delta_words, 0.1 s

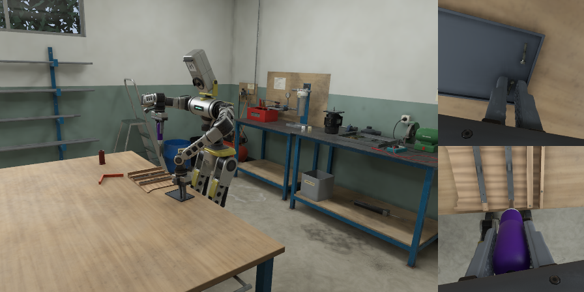R -362 404 1907, -1 100 -1, -71 0 70, 33. L -177 690 1564, 8 99 -7, 73 -11 -68, 11. Base. Camera 708, 1 25 97, 100 -3 0

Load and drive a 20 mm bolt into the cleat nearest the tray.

R up 1 close 10 L left 1 tipaway 0 B500500500
